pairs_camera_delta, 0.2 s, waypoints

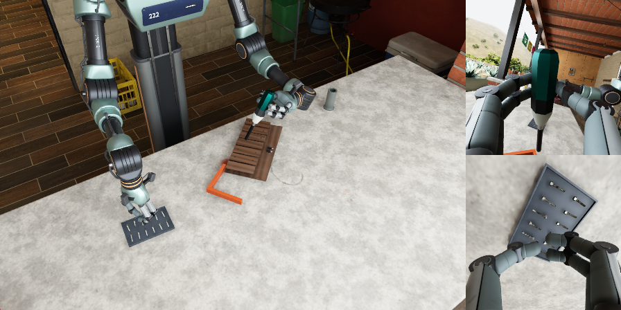R -284 193 1105, 0 77 64, 86 32 -39, 5, tips 0 -12 129, 12 11 130, -12 11 130. L 102 -157 1114, -65 21 -73, -64 -67 38, 27, tips 0 23 145, 12 -21 146, -12 -22 146. Base. Camera 964, 0 -71 -70

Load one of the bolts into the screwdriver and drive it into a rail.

R: position x=-4 y=+20 z=+20 grip=+1 thumb thumb_x=+0 thumb_y=+0 thumb_z=-1 index index_x=+0 index_y=+0 index_z=+0 middle middle_x=+0 middle_y=+0 middle_z=+0 | L: position x=+0 y=+0 z=-1 rotation rx=+0.2 ry=+0.6 rz=-0.1 grip=-14 thumb thumb_x=+0 thumb_y=-28 thumb_z=-12 index index_x=+0 index_y=+23 index_z=-9 middle middle_x=+0 middle_y=+21 middle_z=-8 | base forward=+0 left=+0 turn_left=+0.0
